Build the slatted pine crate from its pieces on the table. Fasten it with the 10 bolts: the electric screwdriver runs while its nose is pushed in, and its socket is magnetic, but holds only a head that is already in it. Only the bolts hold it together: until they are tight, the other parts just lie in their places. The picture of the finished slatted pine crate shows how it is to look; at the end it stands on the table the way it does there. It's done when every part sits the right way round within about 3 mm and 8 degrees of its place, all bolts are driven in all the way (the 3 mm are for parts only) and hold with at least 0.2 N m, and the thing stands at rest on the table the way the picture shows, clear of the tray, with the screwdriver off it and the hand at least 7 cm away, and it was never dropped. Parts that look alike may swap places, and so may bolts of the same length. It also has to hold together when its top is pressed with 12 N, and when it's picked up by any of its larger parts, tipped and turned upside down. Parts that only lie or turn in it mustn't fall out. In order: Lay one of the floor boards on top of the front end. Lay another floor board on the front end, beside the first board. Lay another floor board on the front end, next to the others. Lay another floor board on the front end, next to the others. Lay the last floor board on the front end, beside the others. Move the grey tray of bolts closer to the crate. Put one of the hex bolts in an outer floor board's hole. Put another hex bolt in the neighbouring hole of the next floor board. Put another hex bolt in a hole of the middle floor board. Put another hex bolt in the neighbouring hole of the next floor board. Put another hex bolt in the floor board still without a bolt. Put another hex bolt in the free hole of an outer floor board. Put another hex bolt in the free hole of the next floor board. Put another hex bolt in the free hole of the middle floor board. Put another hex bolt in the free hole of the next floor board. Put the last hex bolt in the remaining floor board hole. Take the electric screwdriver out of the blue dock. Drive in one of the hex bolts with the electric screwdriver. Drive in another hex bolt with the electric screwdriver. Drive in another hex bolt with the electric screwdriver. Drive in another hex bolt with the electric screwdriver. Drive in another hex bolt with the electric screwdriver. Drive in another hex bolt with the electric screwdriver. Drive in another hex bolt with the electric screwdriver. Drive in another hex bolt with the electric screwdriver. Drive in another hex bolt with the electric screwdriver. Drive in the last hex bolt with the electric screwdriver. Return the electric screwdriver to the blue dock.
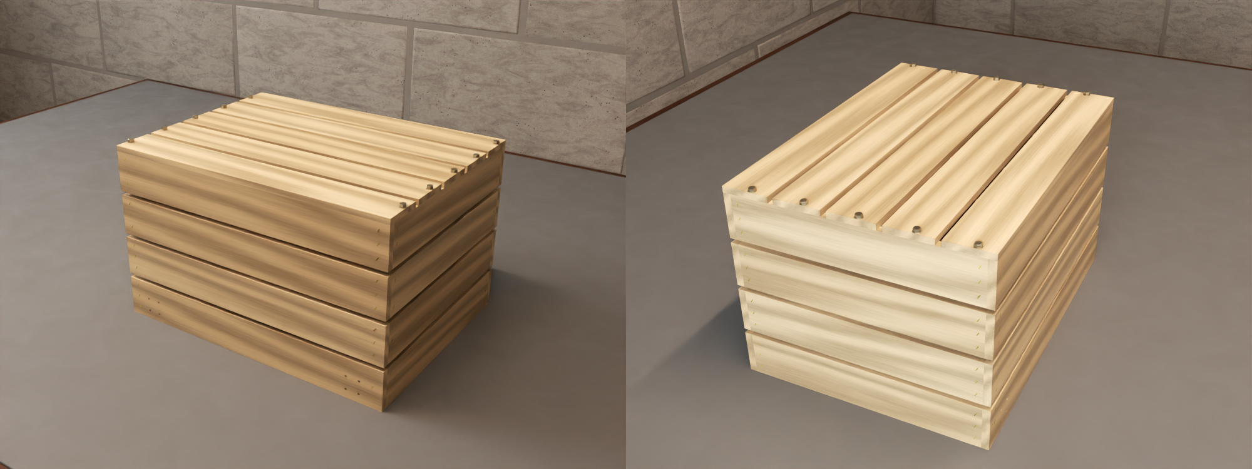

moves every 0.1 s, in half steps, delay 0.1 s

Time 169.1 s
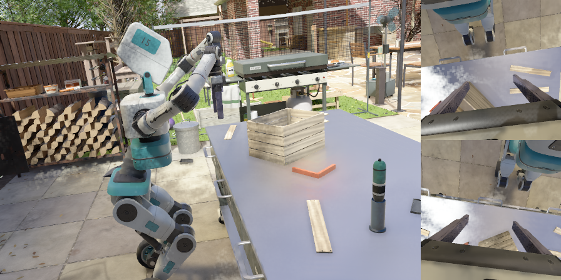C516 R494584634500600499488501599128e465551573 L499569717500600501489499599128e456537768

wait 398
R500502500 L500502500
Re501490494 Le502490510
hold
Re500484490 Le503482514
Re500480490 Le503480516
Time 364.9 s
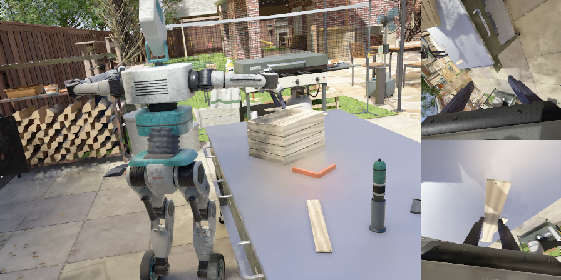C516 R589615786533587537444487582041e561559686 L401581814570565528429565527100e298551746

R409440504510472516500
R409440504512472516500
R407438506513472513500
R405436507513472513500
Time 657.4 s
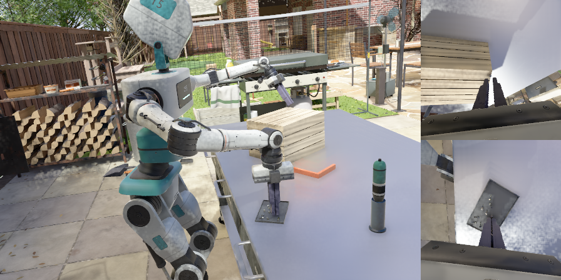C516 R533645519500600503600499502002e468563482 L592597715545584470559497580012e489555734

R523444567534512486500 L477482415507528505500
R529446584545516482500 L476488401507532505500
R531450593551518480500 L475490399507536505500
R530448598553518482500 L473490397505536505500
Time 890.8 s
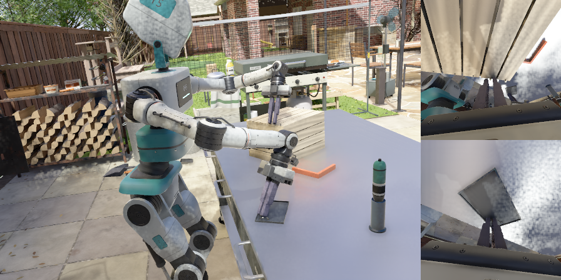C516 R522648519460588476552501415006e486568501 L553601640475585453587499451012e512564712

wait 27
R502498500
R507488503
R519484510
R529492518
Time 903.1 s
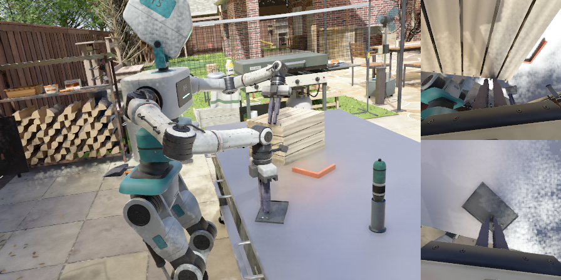C516 R526646523500600501524501403010e465566482 L553601640475585453587499451012e512564712

R498516502500508500500
R500514502
R500512502
hold
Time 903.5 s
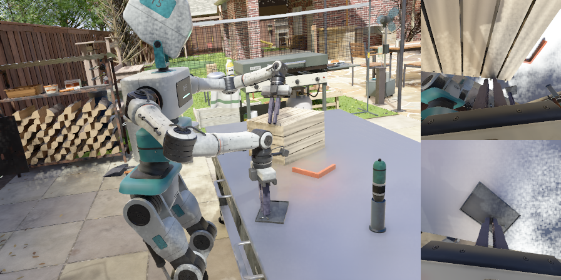C516 R526650523500600501519501402010e465567482 L553601640475585453587499451012e512564712

R500504500
R500504500500500500500
R500504500500500500490
hold
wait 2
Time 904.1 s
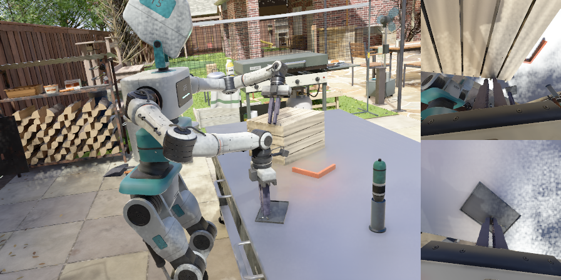C516 R526650523500600501519501402002e465567482 L553601640475585453587499451012e512564712

hold
hold
hold
hold
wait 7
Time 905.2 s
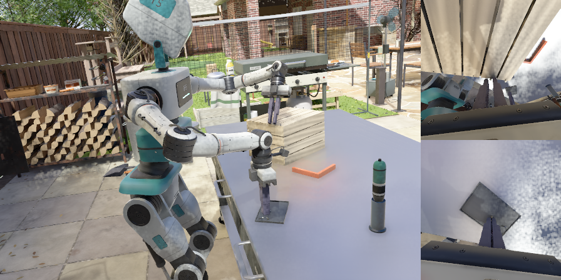C516 R526650523501600501519501402002e465567482 L553601640475585453587499451012e512564712

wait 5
R498498500 L500496500
R498482500e499486496 L501482496
R504462509505496497500 L503466485
R515448529516488490500 L507460459500498500500
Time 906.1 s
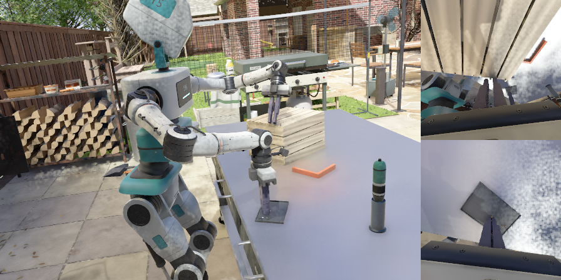C516 R526648524500600501519501402002e465566482 L553600639475585454587499451012e512564712

R524446552527480484500 L512462436
R531450567534474476500 L517464420500498500500
R535454574537472473500 L518466416500496500500
R537454576539472471500 L518466414500496498500
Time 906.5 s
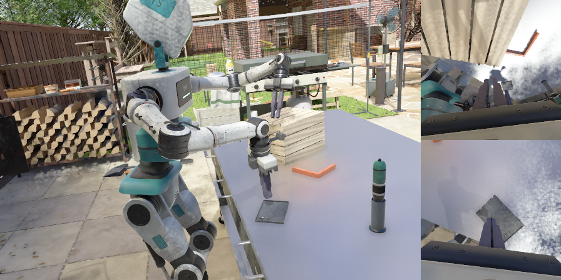C516 R530637534511598519534514407002e461564479 L556591627475585453588500452012e519560702

R535450576538472467500 L520468414500496498500
R535448576537472465500 L518472416500496500500
R535448576537474463500 L513482421498496500500
R537450574534478460500 L504504438
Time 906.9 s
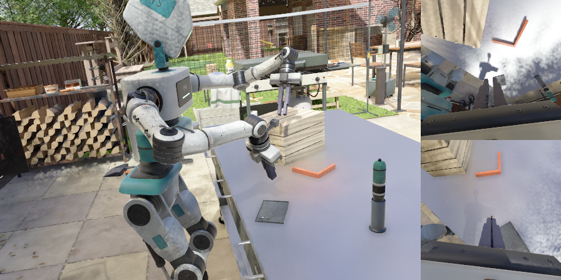C516 R538626551525583549558528423002e458566478 L560584608476585453589500454012e526555687

R535448572534480458500 L496524456500498498500
R535446572532480458500 L494528473
R534446570531482456500e503540516 L495524485
R534446570531484454500 L496512493
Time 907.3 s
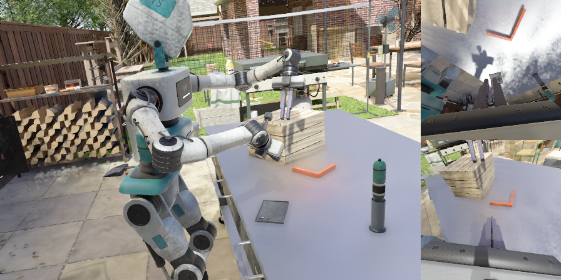C516 R546614567537558572578523442002e457573480 L560587597477585453590499456012e528556680

R534446570529488455500
R533450575525490457500
R533456575521494465500
R531468567514496479500 L500502502
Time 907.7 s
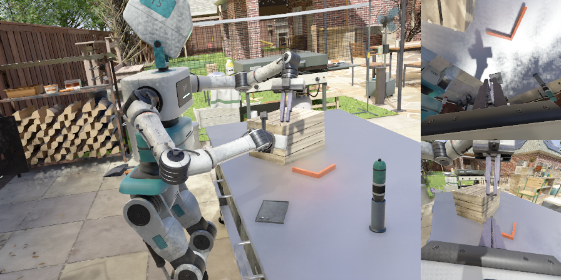C516 R554603583543527586588507454002e460586487 L559589596477585452590499456012e527557680

R526480554508498488500
R519488539
R512494526
R507498513
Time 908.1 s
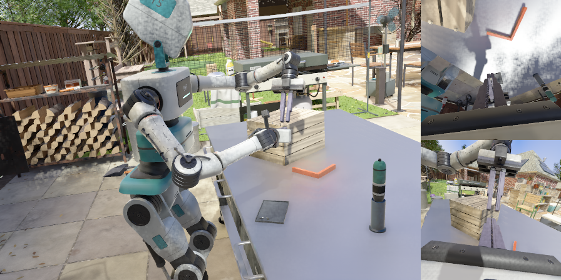C516 R560597596544516589590500456002e467592496 L559589596477585452590499456012e527557680

hold
hold
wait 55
L497508497
L496514493
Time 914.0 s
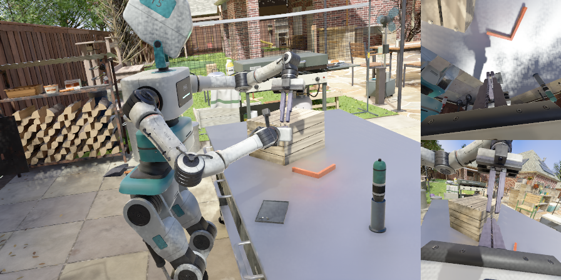C516 R560597597544516588590500456002e468592496 L559589596477585452590499456012e527557680

L496514493
L497510495
hold
hold
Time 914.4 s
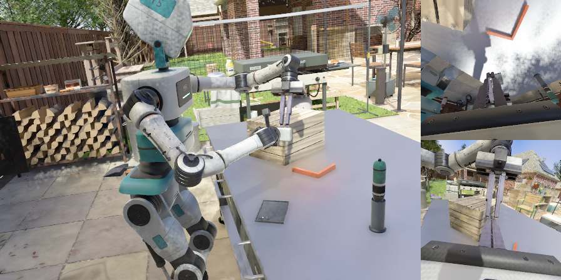C516 R560597597544516588590500456002e468592496 L558592595477585452590499456012e527559680

L502500500500500500488
hold
hold
hold
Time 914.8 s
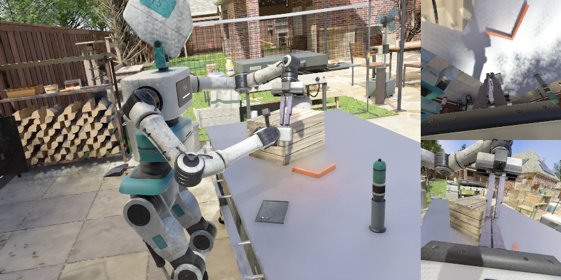C516 R560597597544516588590500456002e468592496 L559592595477585452590499456012e527559680

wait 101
R500500500500500500514
hold
hold
hold
hold
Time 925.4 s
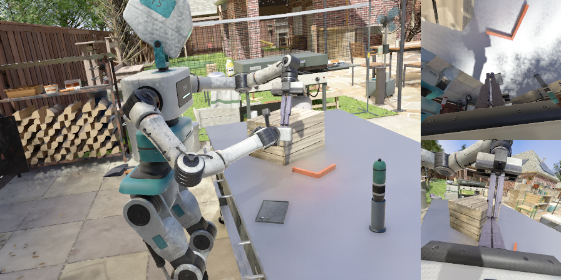C516 R560597597544516588590500456002e468592496 L559592595477585452590499456006e527559680

hold
R497502495 L498494502
R489504478 L497478507
R478510458498498509500 L496466519
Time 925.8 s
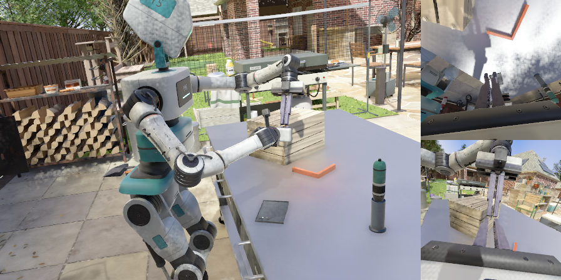C516 R560598596544516588590500456016e467592496 L558591595477585452590499456006e527559680

R470522437492496526500 L489474550500502500500
R463532428485496542500 L483486580
R462538431479496552500 L478494593498502502500
R464538432478496556495 L476498595500504502500
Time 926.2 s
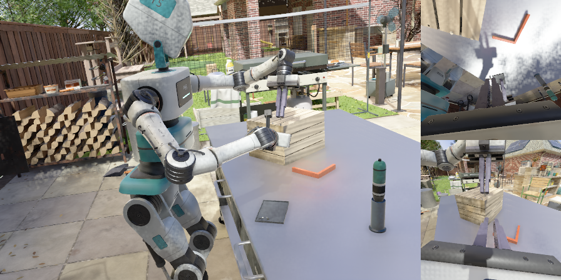C516 R552603582536533587589517457016e462585488 L556586608478585452589498455006e525557689

R466540432476500557500 L479500597500504502500
R466540432471502556500 L479502597500504502500
R464538430469504554505 L477500597500504502500
R464538430469506552500 L478500595500504502500
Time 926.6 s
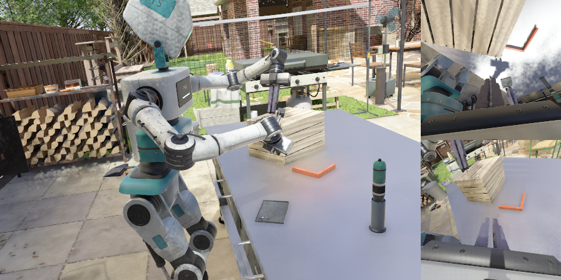C516 R545612567517560578575544450011e465573483 L551586630476585452588499453006e517559706

R464536430466510551500 L480506586
R463536428464512549500 L483518571500502500500
R465536428461512548500e529464512 L488538548
R465534428461514544500 L494548526502502502500
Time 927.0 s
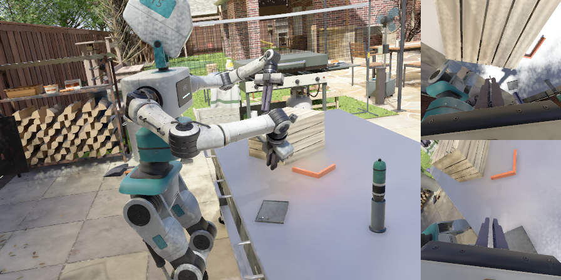C516 R536621549492582556547553429011e471563485 L546590648475584452588498452006e506560720

R465534428458516540500 L498544511
R465534424455516539500 L500532502
R465530424453518537500
R465530424450518534500
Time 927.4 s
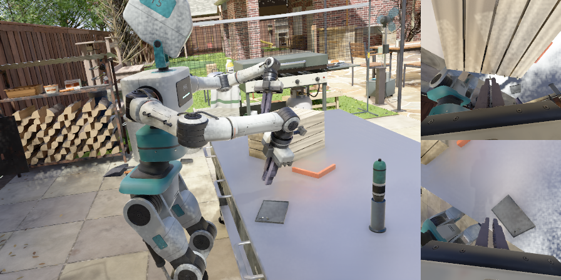C516 R529627534474591533525540412011e475560487 L546597649474585453587500451006e505562721

R465532426449518530500 L502500500
R468536431452516525500
R476546448463512518500 L500500500
R484554467476508512500
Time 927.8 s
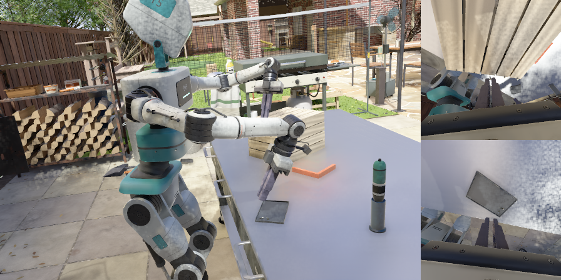C516 R522634519457590505507509401011e480558492 L546597649474585453587500451006e505562721

R492548483487502507500
R497534495
hold
R500504500
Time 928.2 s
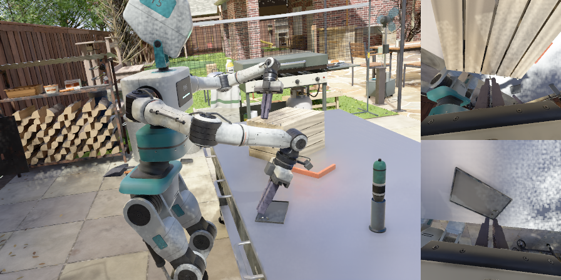C516 R520643515453588499505501400011e483562495 L546597649474585453587500451006e505562721

hold
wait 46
L500502500
L500504498500500498500
L500508498
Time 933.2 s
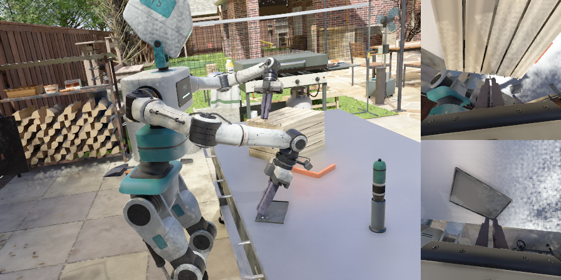C516 R520644515453588499505501400011e483563495 L546598649475585453587499451006e504562721

L500510500
L500510500
L500508500
L500508500
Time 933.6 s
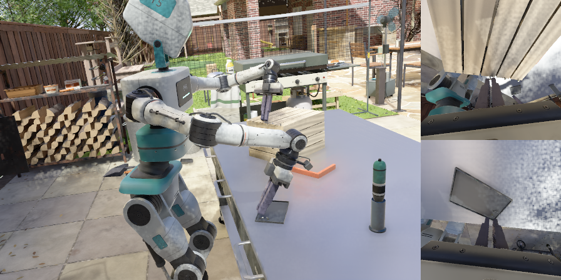C516 R520643515453588499505501400011e483563495 L546599649475585453587499451006e504562721

L500510500
L500510500
L500508500
L500510498
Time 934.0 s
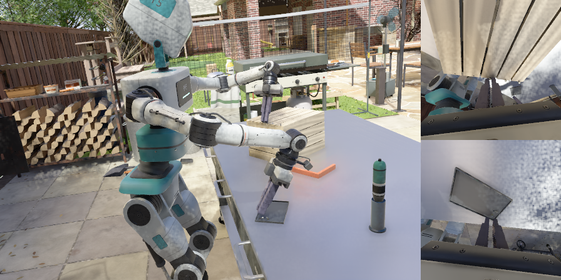C516 R520643515453588499505501400011e483563495 L546601649475585453587499451006e504563721

L498512500
hold
L500510500
hold
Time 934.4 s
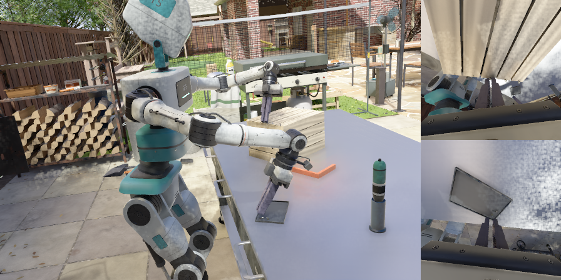C516 R520644515453588499505501400011e483563495 L546601649475585453587498451006e504563722

hold
hold
hold
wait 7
Le501516496
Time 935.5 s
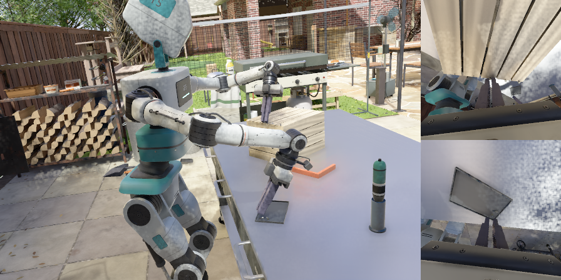C516 R520643515453588499505501400011e483563495 L546601649475585453587498451006e504563722

hold
hold
hold
hold
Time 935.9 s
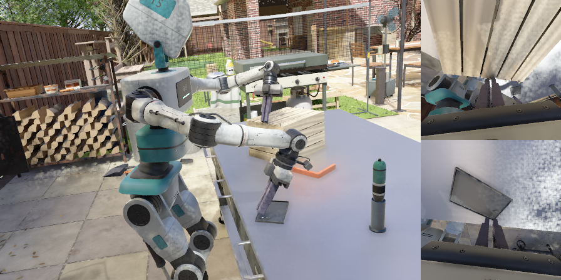C516 R520643515453588499505501400011e483563495 L546601649475585453587498451006e504565721

hold
hold
hold
hold
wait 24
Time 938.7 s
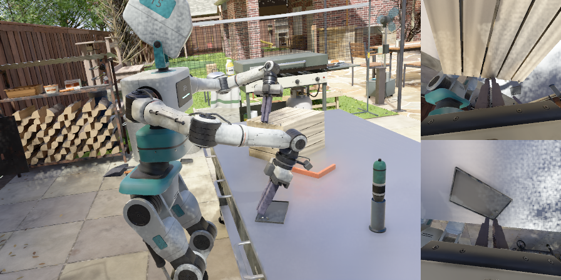C516 R520643515453588499505501400011e483563495 L546601649475585453587498451006e504565721

hold
hold
hold
hold
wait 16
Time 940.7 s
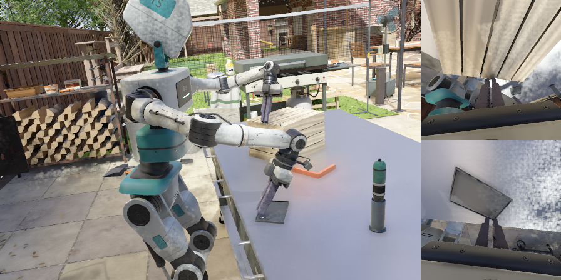C516 R520643515453588499505501400011e483563495 L546601649475585453587498451006e504565721

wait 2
R500506498500496500500 L500508500
R502514498500490500500 L500504500
R502518498500488500500
R502516500500492500500
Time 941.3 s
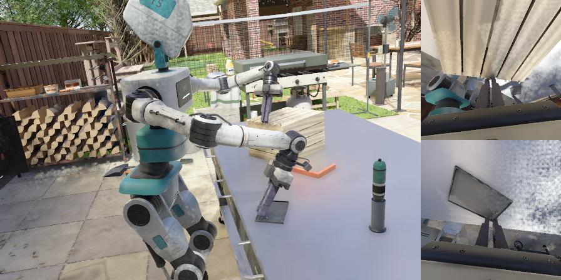C516 R520645515453588496510501400011e483563495 L546601649475585453587499451006e504565721

R500516500500496500500
R500514500
R500510500
R500504500
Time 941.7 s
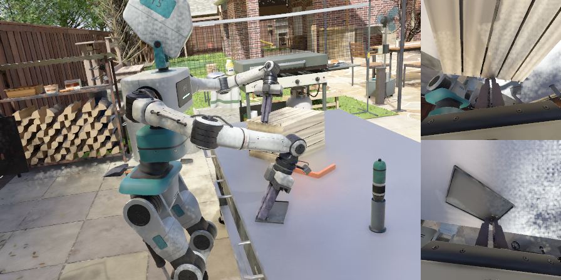C516 R520648515453588495512501401011e484565497 L546601649475585453587499451006e504565721

hold
R500502500500500500489 L500504500500500500514
L500504500500500500506
hold
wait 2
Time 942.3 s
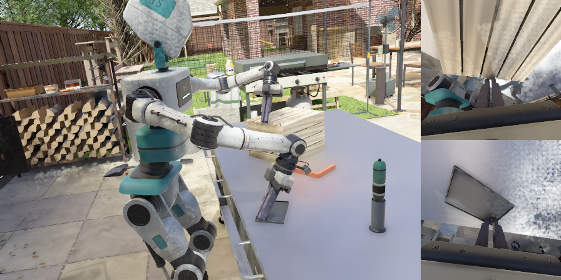C516 R520648515453588495513501401006e484565497 L546601649475585453587498451019e504565721

hold
hold
hold
hold
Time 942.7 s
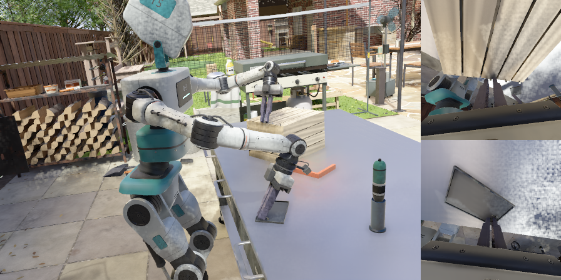C516 R520648515453588495513501401006e484565497 L546601649475585453587499451012e504565721

hold
hold
hold
hold
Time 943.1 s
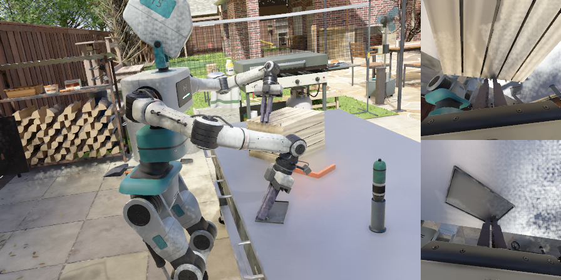C516 R520648515453588495513501401006e484565497 L546601649475585453587499451012e504565721

hold
hold
hold
hold
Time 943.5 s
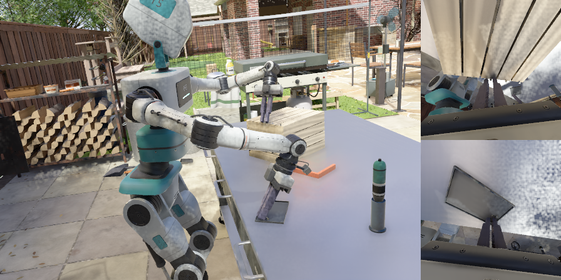C516 R520648515453588495513501401006e484565497 L546601649475585453587499451012e504565721

hold
hold
hold
hold
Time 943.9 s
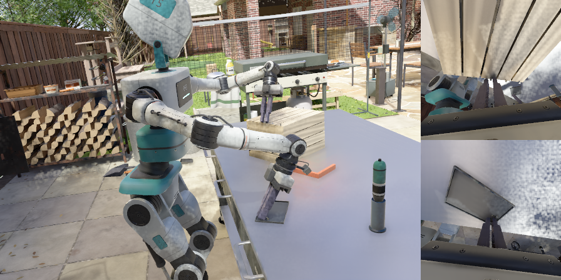C516 R520648515453588495513501401006e484565497 L546601649475585453587499451012e504565721

hold
hold
hold
hold
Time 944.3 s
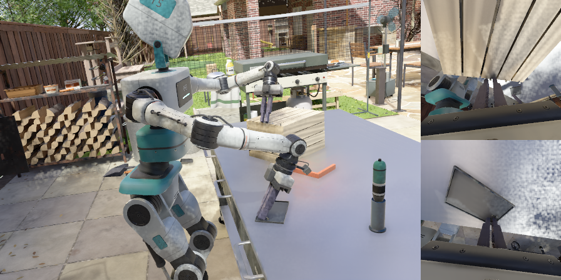C516 R520648515453588495513501401006e484565497 L546601649475585453587499451012e504565721

hold
hold
hold
R503496503
